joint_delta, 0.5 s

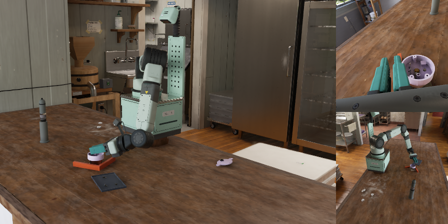R joints -56 73 -11 89 -58 71 -22, 436 159 91, 48 -82 -31, -87 -50 -1, 11. Camera 1214 1442 597, -66 -71 -23, -74 68 1

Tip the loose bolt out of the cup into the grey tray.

R500498499503499499501540
